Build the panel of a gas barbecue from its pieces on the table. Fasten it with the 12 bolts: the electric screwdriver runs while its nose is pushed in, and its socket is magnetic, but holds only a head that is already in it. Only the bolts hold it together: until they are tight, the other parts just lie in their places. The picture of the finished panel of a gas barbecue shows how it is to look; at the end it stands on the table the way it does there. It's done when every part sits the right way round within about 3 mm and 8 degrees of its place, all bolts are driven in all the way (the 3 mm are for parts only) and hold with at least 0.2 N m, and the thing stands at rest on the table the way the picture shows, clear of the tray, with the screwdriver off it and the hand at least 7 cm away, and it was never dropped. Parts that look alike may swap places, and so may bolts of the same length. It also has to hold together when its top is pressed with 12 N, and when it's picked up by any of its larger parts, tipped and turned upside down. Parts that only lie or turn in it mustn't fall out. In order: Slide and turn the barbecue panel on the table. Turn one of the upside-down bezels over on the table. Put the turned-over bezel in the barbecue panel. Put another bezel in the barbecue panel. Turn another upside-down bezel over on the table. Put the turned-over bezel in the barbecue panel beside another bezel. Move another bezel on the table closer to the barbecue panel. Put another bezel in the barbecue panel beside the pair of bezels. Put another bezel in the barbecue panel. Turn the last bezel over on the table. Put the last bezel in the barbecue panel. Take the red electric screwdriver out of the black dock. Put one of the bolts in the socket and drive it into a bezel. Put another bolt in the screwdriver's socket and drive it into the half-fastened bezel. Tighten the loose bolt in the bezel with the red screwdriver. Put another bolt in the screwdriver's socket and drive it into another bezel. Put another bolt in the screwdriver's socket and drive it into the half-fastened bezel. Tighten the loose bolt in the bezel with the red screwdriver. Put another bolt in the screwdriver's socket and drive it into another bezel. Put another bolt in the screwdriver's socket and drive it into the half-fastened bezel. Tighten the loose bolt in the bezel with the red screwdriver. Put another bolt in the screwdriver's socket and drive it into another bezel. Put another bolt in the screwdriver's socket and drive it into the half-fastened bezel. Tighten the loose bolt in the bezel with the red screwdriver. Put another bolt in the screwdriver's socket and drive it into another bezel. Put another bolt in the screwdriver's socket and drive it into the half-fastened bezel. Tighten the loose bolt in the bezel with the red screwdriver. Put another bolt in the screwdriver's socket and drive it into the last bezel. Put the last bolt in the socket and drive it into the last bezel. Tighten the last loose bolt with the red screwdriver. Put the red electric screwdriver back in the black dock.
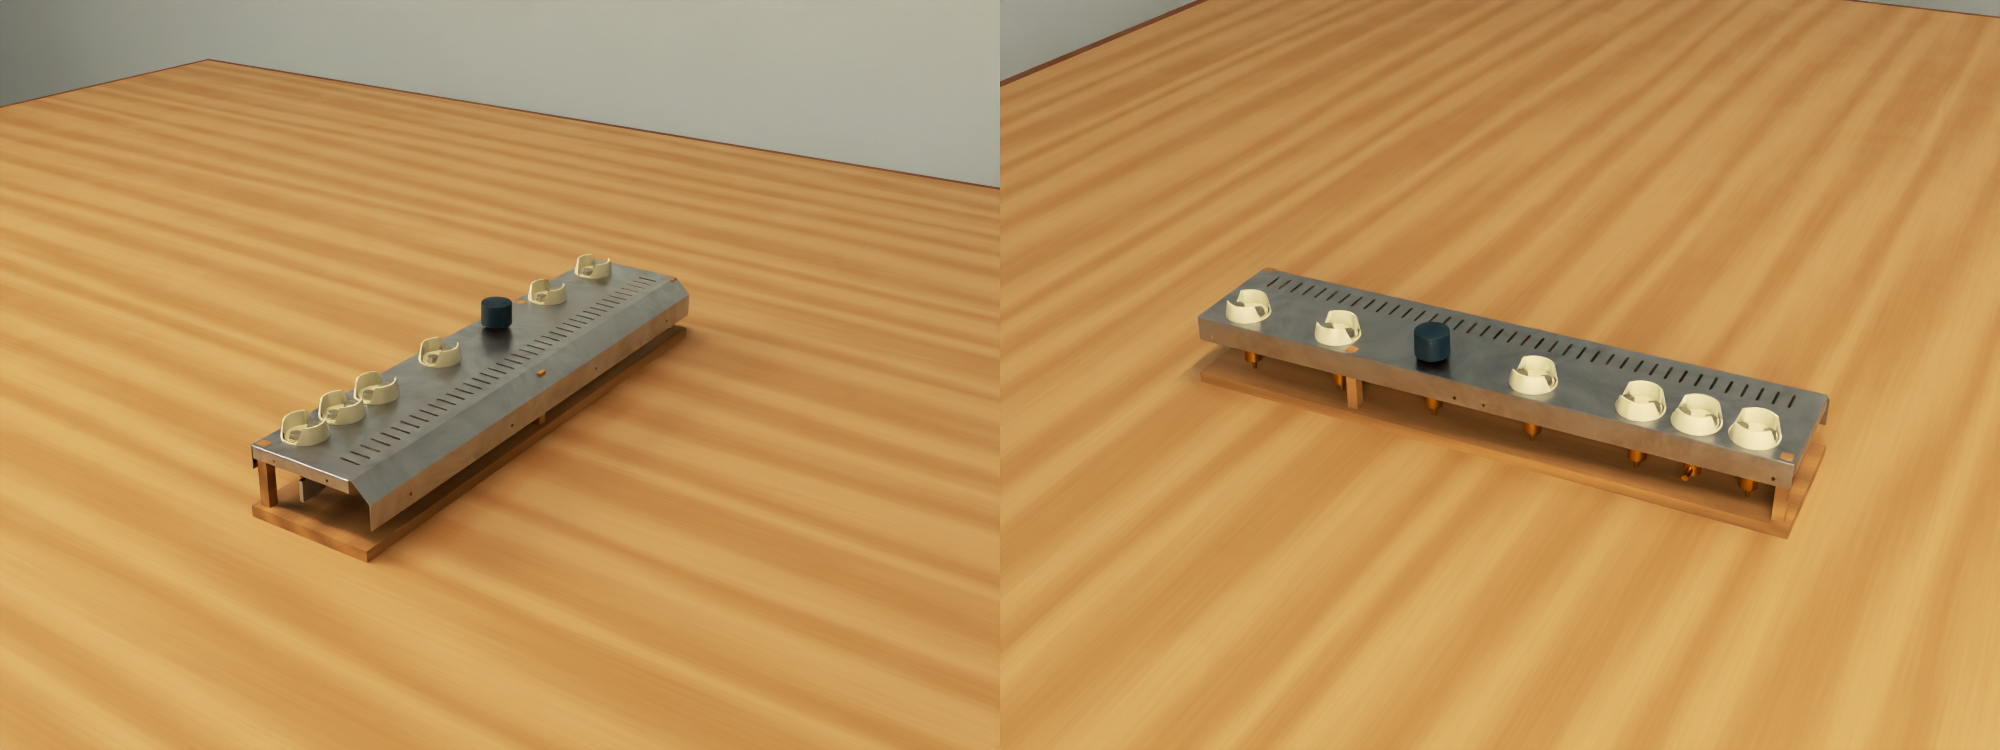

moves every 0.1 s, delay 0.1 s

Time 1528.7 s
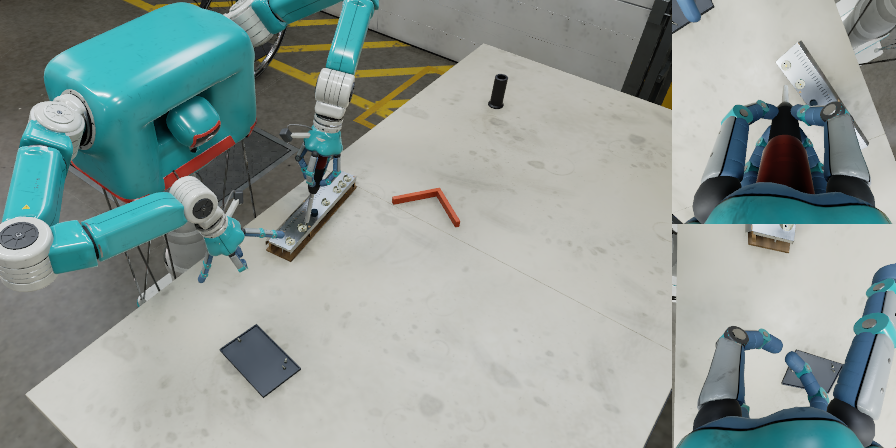C544 R453741469529595515537504407009t500489611i596500609m500511611r408500612e379685422 L491723514483597484411492545022t500519621i517500622m500483622r482500621e515636586

R460492479495504512500 L479503501508515488500i468504477m498529479r533504475
R461493478495503511500 L484502501506511491500i468504477m498529480r533504476
R462495479495503511500e475483501 L490501501504506495500i468504477m498529480r533504476
R465497481495504510500 L496500501502503498500i468504477m498529480r533504476
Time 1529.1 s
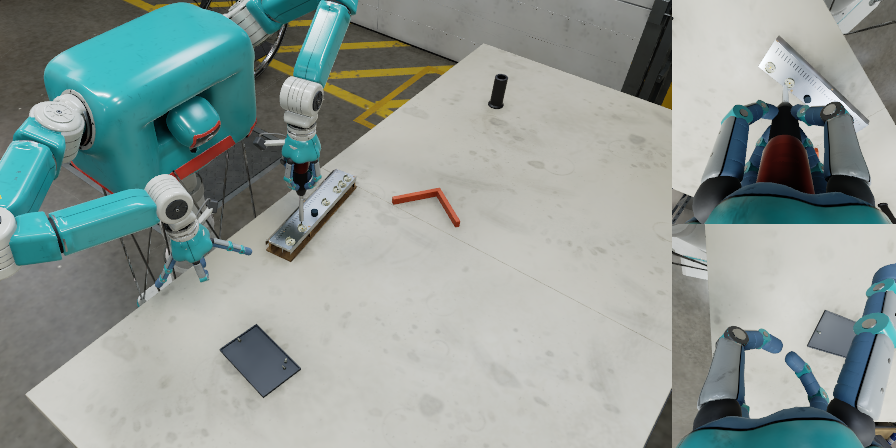C544 R435739459513599507531502405009t500489611i596500609m500511611r408500612e367678421 L484725514497600496421500561022t500519621i518500622m500483621r482500621e507632574

R469497483496504509500 Li468504477m498529480r533504476
R477498487497502507500 L499498501i468504477m498529480r533504476
R485498492498501504500 Li468504477m498529480r533504476
R492498497499501502500 Li468504477m498529480r533504476
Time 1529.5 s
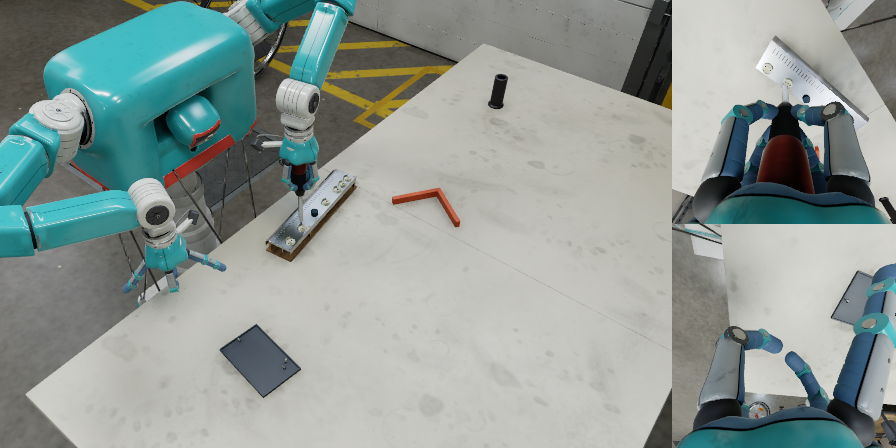C544 R423738452501600501527501404009t500489611i596500609m500511611r408500612e358673421 L484726514498600498422500563022t500519621i518500622m500483621r482500621e505632572

R497498499 Li468504477m498529480r533504476
Li468504477m498529480r533504476
Li468504477m498529480r533504476
Li468504477m498529480r533504476
Li468504477m498529480r533504476
Li468504477m498529480r533504476
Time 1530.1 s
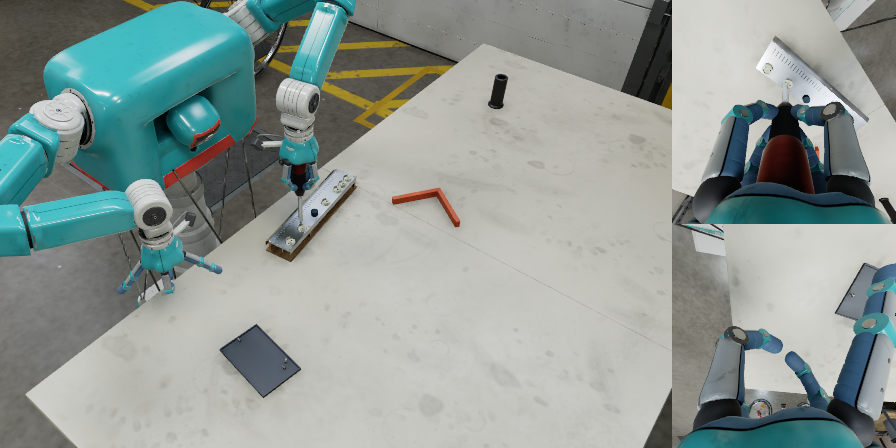C544 R422738451500600500526500403009t500489611i596500609m500511611r408500612e357672422 L484725514498600497422500563022t500519621i518500622m500483621r482500621e506632572

Li468504477m498529480r533504476
Li468504477m498529480r533504476
Li468504477m498529480r533504476
Li468504477m498529480r533504476
Li468504477m498529480r533504476
Li468504477m498529480r533504476
Li468504477m498529480r533504476
Li468504477m498529480r533504476
Li468504477m498529480r533504476
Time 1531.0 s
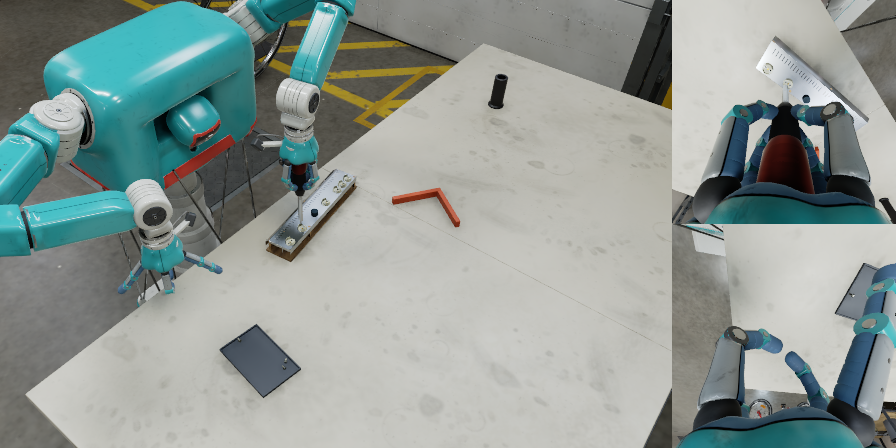C544 R422738451500600500526500403009t500489611i596500609m500511611r408500612e357672422 L484725514498600497422500563022t500519621i518500622m500483621r482500621e506632572

Li468504477m498529480r533504476
Li468504477m498529480r533504476
Li468504477m498529480r533504476
Li468504477m498529480r533504476
Li468504477m498529480r533504476
Li468504477m498529480r533504476
Li468504477m498529480r533504476
Li468504477m498529480r533504476
Li468504477m498529480r533504476
Li468504477m498529480r533504476
Li468504477m498529480r533504476
Li468504477m498529480r533504476
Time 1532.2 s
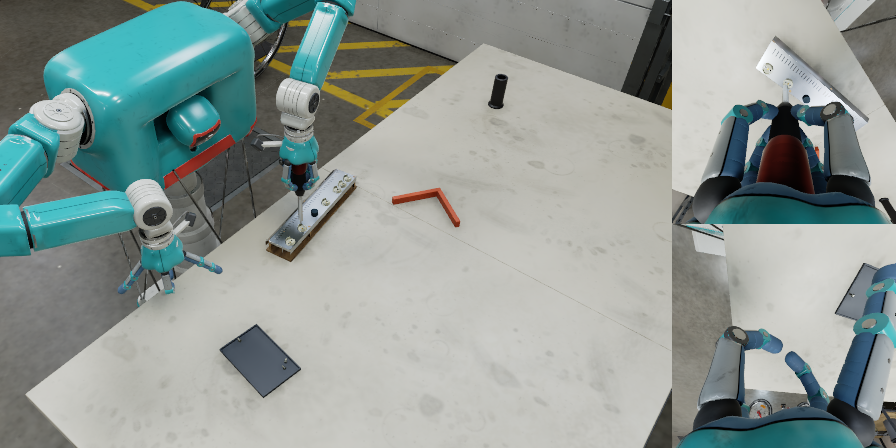C544 R422738451500600500526500403009t500489611i596500609m500511611r408500612e357672422 L484725514498600497422500563022t500519621i518500622m500483621r482500621e506632572

Li468504477m498529480r533504476
Li468504477m498529480r533504476
Li468504477m498529480r533504476
Li468504477m498529480r533504476
Li468504477m498529480r533504476
Li468504477m498529480r533504476
Li468504477m498529480r533504476
Li468504477m498529480r533504476
Li468504477m498529480r533504476
Li468504477m498529480r533504476
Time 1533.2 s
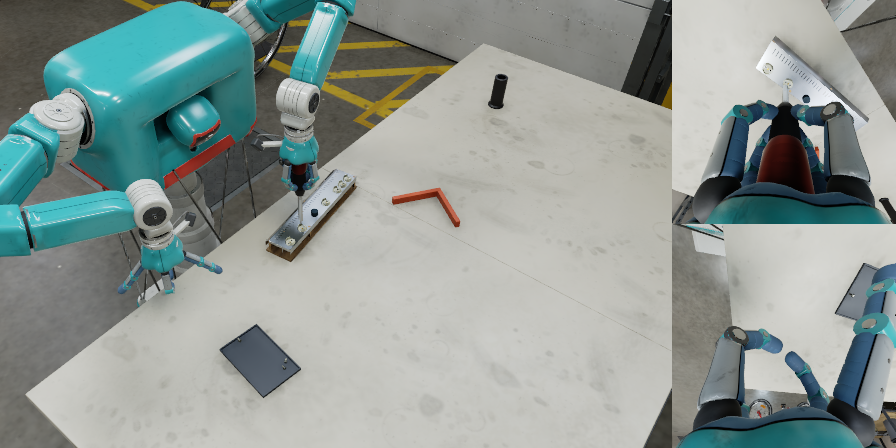C544 R422738451500600500526500403009t500489611i596500609m500511611r408500612e357672422 L484725514498600497422500563022t500519621i518500622m500483621r482500621e506632572

Li468504477m498529480r533504476
Li468504477m498529480r533504476
Li468504477m498529480r533504476
Li468504477m498529480r533504476
Li468504477m498529480r533504476
Li468504477m498529480r533504476
Li468504477m498529480r533504476
Li468504477m498529480r533504476
Li468504477m498529480r533504476
Li468505477m498529480r533504476
Li468505477m498529480r533504476
Li468505477m498529480r533504476
Li468505477m498529480r533504476
Li468505477m498529480r533504476
Li468505477m498529480r533504476
Li468505477m498529480r533504476
Li468505477m498529480r533504476
Li468505477m498529480r533504476
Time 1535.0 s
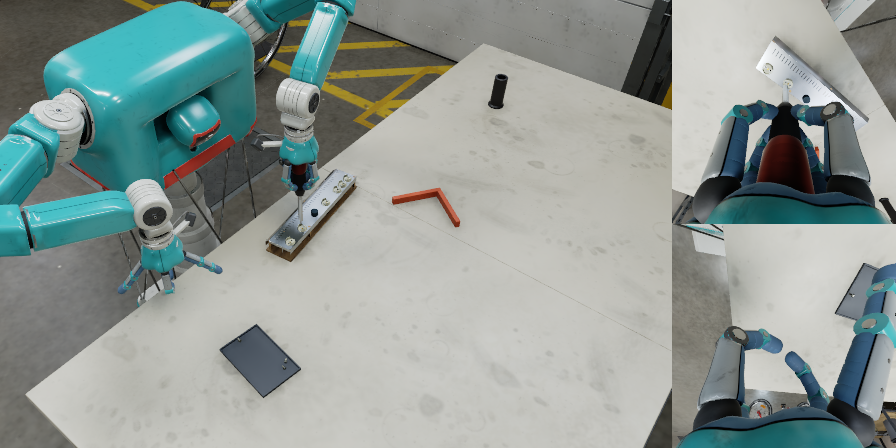C544 R422738451500600500526500403009t500489611i596500609m500511611r408500612e357672422 L484725514498600497422500563022t500519621i518500622m500483621r482500621e506632572

Li468505477m498529480r533504476
Li468505477m498529480r533504476
Li468505477m498529480r533504476
Li468505477m498529480r533504476
Li468505477m498529480r533504476
Li468505477m498529480r533504476
Li468505477m498529480r533504476
Li468505477m498529480r533504476
Li468505477m498529480r533504476
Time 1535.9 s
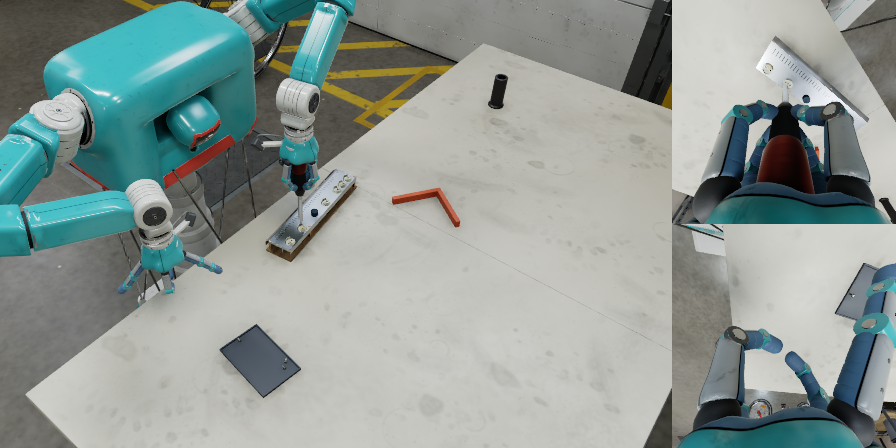C544 R422738451500600500526500403009t500489611i596500609m500511611r408500612e357672422 L484725514498600497422500563022t500519621i518500622m500483621r482500621e506632572

Li468505477m498529480r533504476
L499498500i468505477m498529480r533504476
L499500500i468505477m498529480r533504476
L499502501i468505477m498529480r533504476
L499503502i468505477m498529480r533504476
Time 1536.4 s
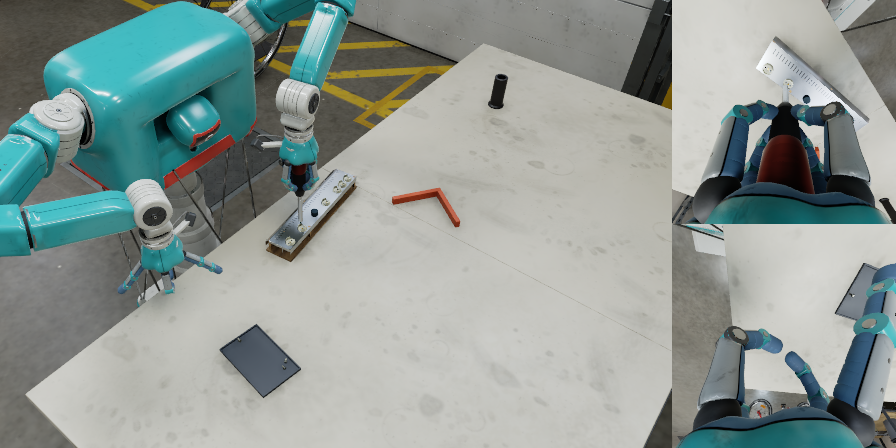C544 R422738451500600500526500403009t500489611i596500609m500511611r408500612e357672422 L484726514498600497422500563022t500519621i518500622m500483621r482500621e506632572

L498504501i468505477m498529480r533504476
L499504501i468505477m498529480r533504476
L500503500i468505477m498529480r533504476
L499503500i468505477m498529480r533504476
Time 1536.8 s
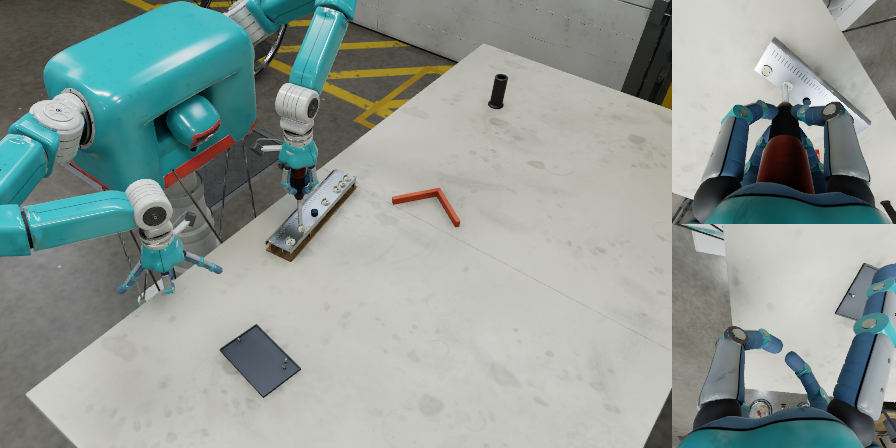C544 R422738451500600500526500403009t500489611i596500609m500511611r408500612e357672422 L483729514498600498422500563022t500519621i518500622m500483621r482500621e506633571

L499502500i468505477m498529480r533504475
L499500501i468505477m498529480r533504475
Li468505477m498529480r533504476
Li468505477m498529480r533504476
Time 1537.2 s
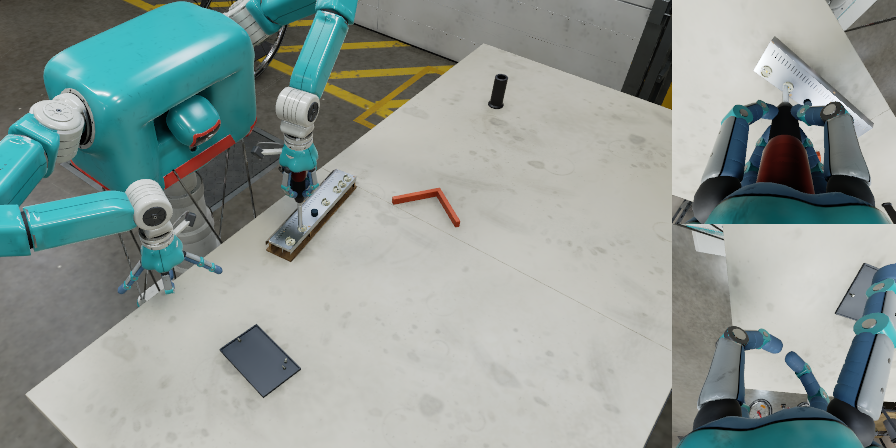C544 R422738451500600500526500403009t500489611i596500609m500511611r408500612e357672422 L483730514498600497422500563022t500519621i518500622m500483621r482500621e506634570

Li468505477m498529480r533504476
Li468505477m498529480r533504475
Li468505477m498529480r533505475
Li468505477m498529480r533505476
Li468505477m498529480r533505476
Li468505477m498529480r533505475
Li468505477m498529480r533505475
Li468505477m498529480r533505475
Li468505477m498529480r533505476
Li468505477m498529480r533505476
Li468505477m498529480r533505475
Li468505477m498529480r533505475
Li468505476m498529480r533505475
Li468505476m498529480r533505475
Li468505477m498529480r533505475
Li468505477m498529480r533505475
Li468505477m498529480r533505475
Li468505476m498529480r533505475
Li468505476m498529480r533505475
Li468505476m498529480r533505475
Li468505477m498529480r533505475
Li468505477m498529480r533505475
Li468505476m498529480r533505475
Li468505476m498529480r533505475
Li468505476m498529480r533505475
Li468505476m498529480r533505475
Li468505476m498529480r533505475
Li468505476m498529480r533505475
Li468505476m498529480r533505475
Li468505476m498529480r533505475
Lt500478487i468505476m498529480r533505475
Li468505476m498529480r533505475
Li468505476m498529480r533505475
Li468505476m498529480r533505475
Li468505476m498529480r533505475
Li468505476m498529480r533505475
Li468505476m498529480r533505475
Li468505476m498529480r533505475
Li468505476m498529480r533505475
Li468505476m498529480r533505475
Li468505476m498529480r533505475
Li468505476m498529480r533505475
Li468505476m498529480r533505475
Li468505476m498529480r533505475
Li468505476m498529480r533505475
Li468505476m498529480r533505475
Li468505476m498529480r533505475
Li468505476m498529480r533505475
Li468505476m498529480r533505475
L500498500i468505476m498529480r533505475
L500500500i468505476m498529480r533505475
L500501501i468505476m498529480r533505475e497500498
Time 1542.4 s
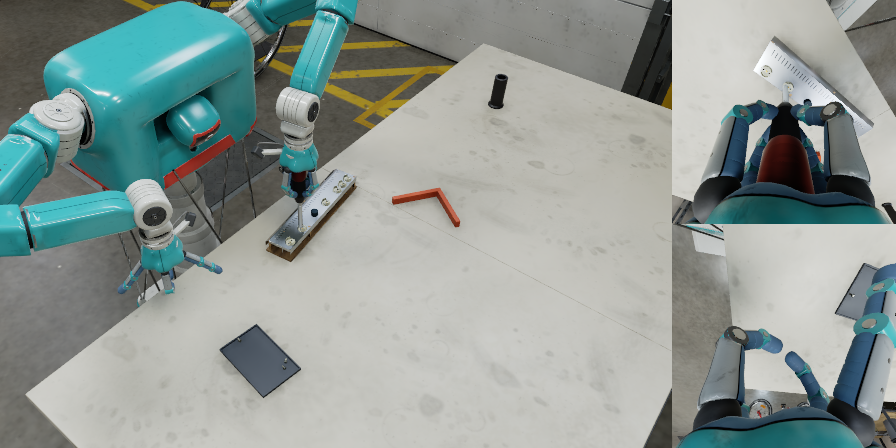C544 R422738451500600500526500403009t500489611i596500609m500511611r408500612e357672422 L483731514498600497422500563022t500519621i517500622m500483621r482500621e506634570

L499501501i468505476m498529480r533505475
L499500501i468505476m498529480r533505475
L499500500i468505476m498529480r533505475
Li468505476m498529480r533505475
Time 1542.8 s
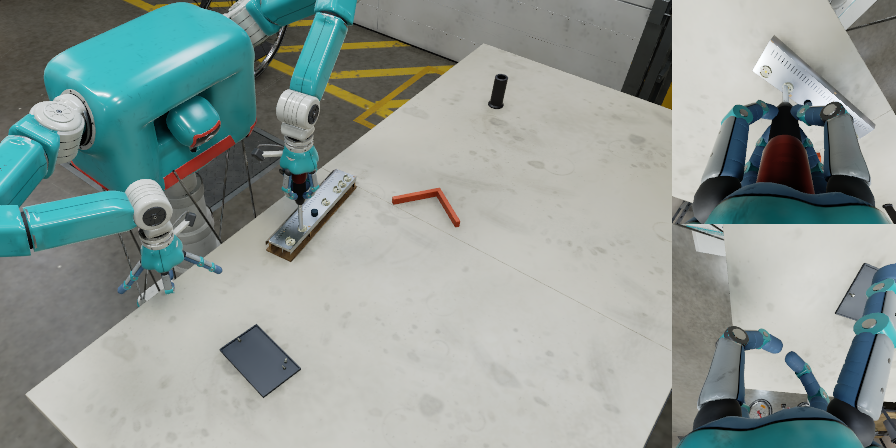C544 R422738451500600500526500403009t500489611i596500609m500511611r408500612e357673422 L483732514498600498422500563022t500519621i517500622m500483621r482500621e505634569

Li468505476m498529480r533505475
L500499501i468505477m498529480r533505475
L500500501i468505477m498529480r533505475
L500501501i468505476m498529480r533505475
Li468505476m498529480r533505475
Li468505476m498529480r533505475
Li468505477m498529480r533505475
Li468505477m498529480r533505475
Li468505477m498529480r533505475
Li468505476m498529480r533505475
Li468505476m498529480r533505475
Li468505477m498529480r533505475
Li468505477m498529480r533505475
Li468505477m498529480r533505476
Li468505477m498529480r533505476
Li468505477m498529480r533505475
Li468505477m498529480r533505475
Li468505477m498529480r533505476
Li468505477m498529480r533505476
Li468505477m498529480r533505476
Li468505477m498529480r533505475
Li468505477m498529480r533505476
Li468505477m498529480r533505476
Li468505477m498529480r533505476
Li468505477m498529480r533505476
Li468505477m498529480r533505476
Li468505477m498529480r533505476
Li468505477m498529480r533505476
Li468505477m498529480r533505476
Li468505477m498529480r533505476
Li468505477m497529480r533505476
Li468505477m497529480r533505476
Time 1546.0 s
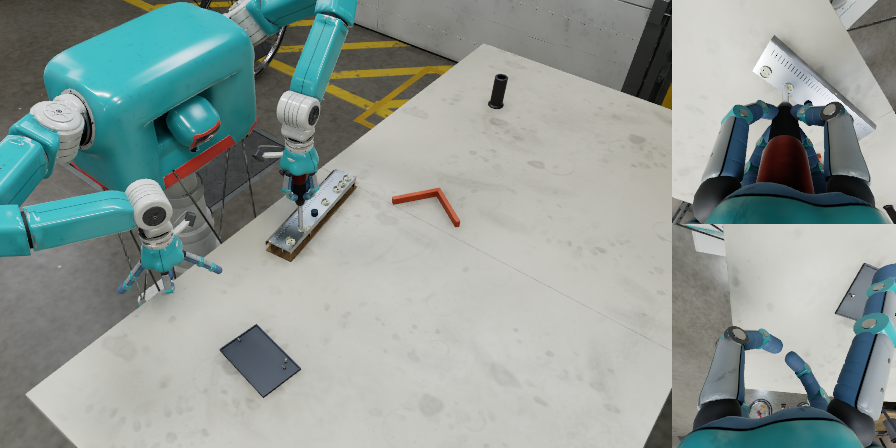C544 R422738451500600500526500403009t500489611i596500609m500511611r408500612e357673422 L483733514498600497422500563022t500519621i517500622m500483621r482500621e505635569

Li468505477m497529480r533505476
Li468505477m497529480r533505476
Li468505477m497529480r533505476
Li468505477m497529480r533505476
Li468505477m497529480r533505476
Li468505477m497529480r533505476
Li468505477m497529480r533505476
Li468505477m497529480r533505476
Li468505477m497529480r533505476
Li468505477m497529480r533505476
Li468505477m497529480r533505476
Li468505477m497529480r533505476
Li468505477m497529480r533505476
Li468505477m497529480r533505476
Li468505477m497529480r533505476
Li468505477m497529480r533505476
L500500502i468505477m497529480r533505476
L501499503i468505477m497529480r533505476
L501499503i468505477m497529480r533505476
L500499503i468505477m497529480r533505476
Li468505477m497529480r533505476
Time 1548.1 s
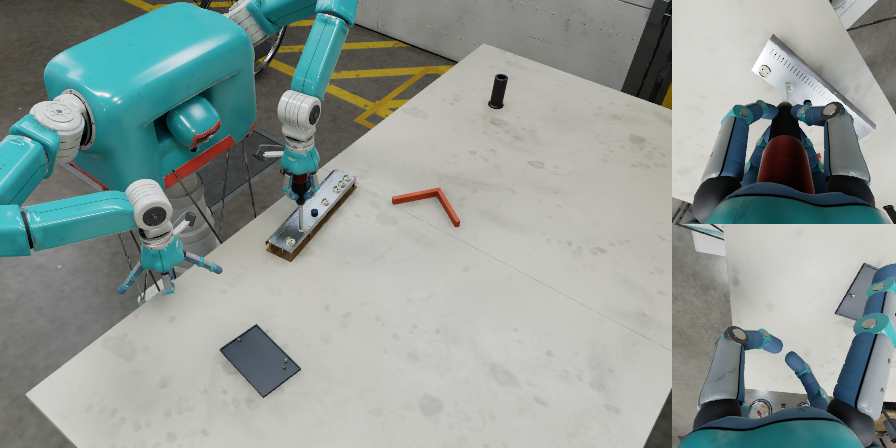C544 R422738451500600500526500403009t500489611i596500609m500511611r408500612e357673422 L484733515498600497422500563022t500519621i518500622m500483621r482500621e506635569

Li468505477m497529480r533505476
L500499500i468505477m497529480r533505476
L499499499i468505477m497529480r533505476
Li468505477m497529480r533505476
Li468505477m497529480r533505476
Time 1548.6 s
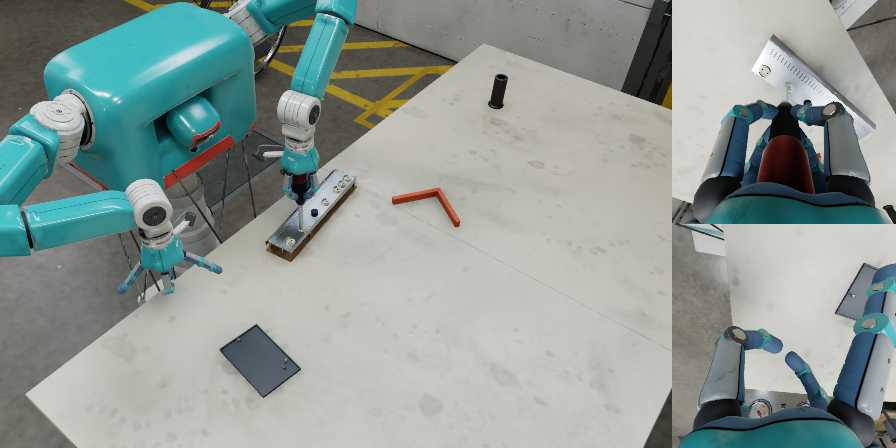C544 R422738451500600500526500403009t500489611i596500609m500511611r408500612e357673422 L484733514498600497422500563022t500519621i517500622m500483621r482500621e506635569

Li468505477m497529480r533505476
Li468505477m497529480r533505476
Li468505477m497529480r533505476
Li468505477m497529480r533505476
Li468505477m497529480r533505476
Li468505477m497529480r533505476
Li468505477m497529480r533505476
Li468505477m497529480r533505476
Li468505477m497529480r533505476
Li468505477m497529480r533505476
Li468505477m497529480r533505476
Li468505477m497529480r533505476
Li468505477m497529480r533505476
Li468505477m497529480r533505476
Li468505477m497529480r533505476
Li468505477m497529480r533505476
Li468505477m497529480r533505476
Li468505477m497529480r533505476
Li468505477m497529480r533505476
Li468505477m497529480r533505476
Li468505477m497529480r533505476
Li468505477m497529480r533505476
Li468505477m497529480r533505476
Li468505477m497529480r533505476
Li468505477m497529480r533505476
Li468505477m497529480r533505476
Li468505477m497529480r533505476
Li468505477m497529480r533505476
Li468505477m497529480r533505476
Li468505477m497529480r533505476
Li468505477m497529480r533505476
Li468505477m497529480r533505476
Li468505477m497529480r533505476
Li468505477m497529480r533505476
Li468505477m497529480r533505476
Li468505477m497529480r533505476
Li468505477m497529480r533505476
Li468505477m497529480r533505476
Li468505477m497529480r533505476
Li468505477m497529480r533505476
Li468505477m497529480r533505476
Li468505477m497529480r533505476
Li468505477m497529480r533505476
L500500500i468505477m497529480r533505476
L500501500i468505477m497529480r533505476
L500502501i468505477m497529480r533505476
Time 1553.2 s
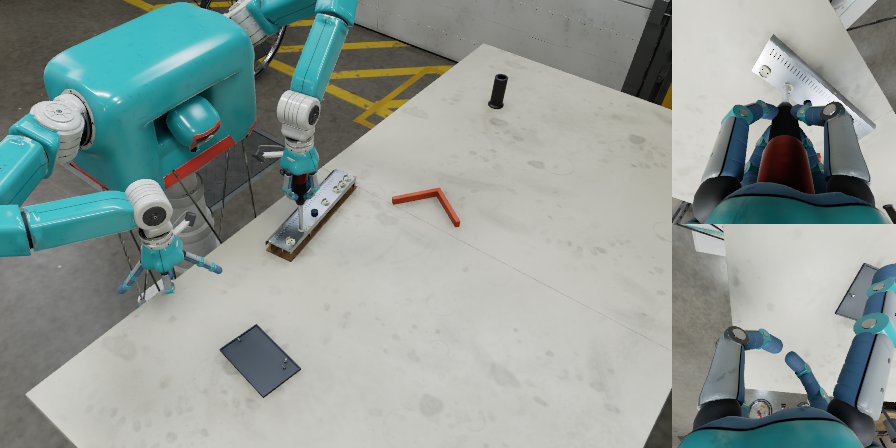C544 R422738451500600500526500403009t500489611i596500609m500511611r408500612e357673422 L484733514498600497422500563022t500519621i517500622m500483621r482500621e506635569

L500502501i468505477m497529480r533505476
L500502500i468505477m497529480r533505476
Li468505477m497529480r533505476
Li468505477m497529480r533505476
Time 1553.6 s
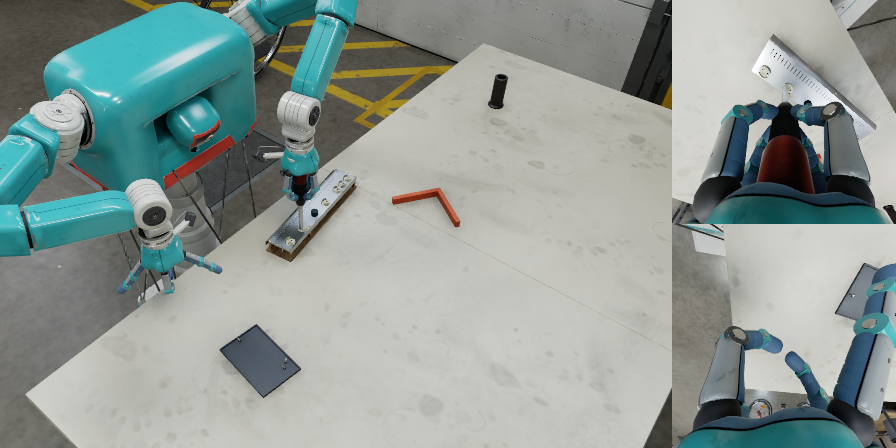C544 R422738451500600500526500403009t500489611i596500609m500511611r408500612e357673422 L484733514498600497422500563022t500519621i517500622m500483621r482500621e506635569

Li468505477m497529480r533505476
L500501501i468505477m497529480r533505476
Li468505477m497529480r533505476
Li468505477m497529480r533505476
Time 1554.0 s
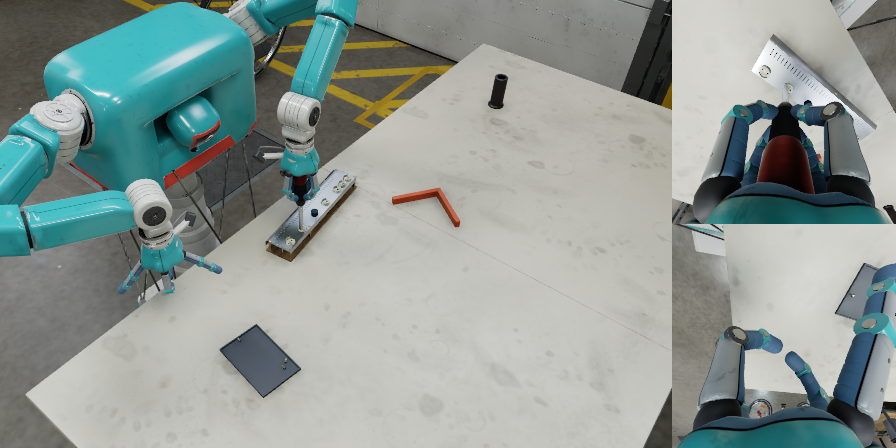C544 R422738451500600500526500403009t500489611i596500609m500511611r408500612e357673422 L484733514498600498422500563022t500519621i517500622m500483621r482500621e506635569

Li468505477m497529480r533505476
Li468505477m497529480r533505476
Li468505477m497529480r533505476
Li468505477m497529480r533505476
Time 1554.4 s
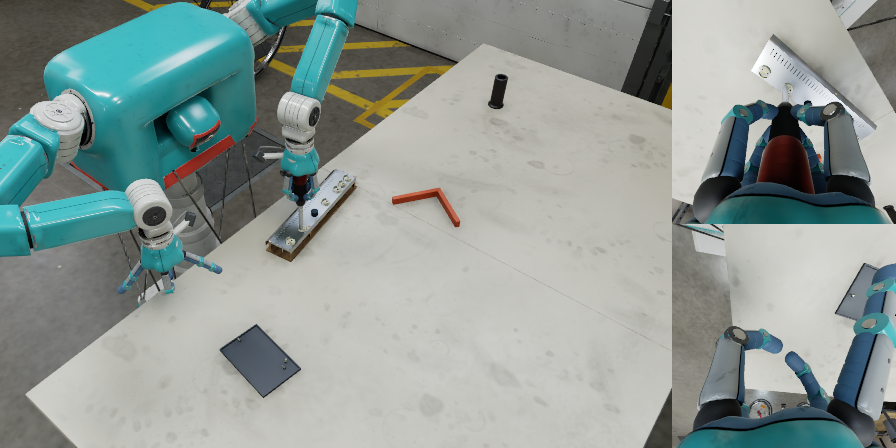C544 R422738451500600500526500403009t500489611i596500609m500511611r408500612e357673422 L484733514498600497422500563022t500519621i517500622m500483621r482500621e506635569

Li468505477m497529480r533505476
Li468505477m497529480r533505476
Li468505477m497529480r533505476
Li468505477m497529480r533505476
